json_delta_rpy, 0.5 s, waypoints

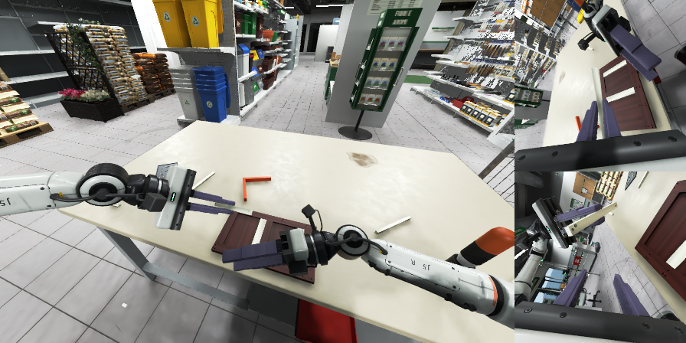R 344 66 123, -8 97 -24, 19 -22 -96, 62. L 463 95 170, 35 -71 -61, -76 17 -63, 12. Base. Head 2 38. Camera 157 4 529, 79 3 -61, 4 -100 0

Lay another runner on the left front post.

{"right": {"position": {"x": 0.0, "y": -0.1, "z": 0.0}}, "left": {"position": {"x": 12.2, "y": -9.3, "z": -34.9}, "rotation": {"roll": 9.4, "pitch": 24.0, "yaw": 24.3}, "grip": 0.00}, "base": {"forward": 0.0, "left": -0.1, "turn_left": 0.0}}
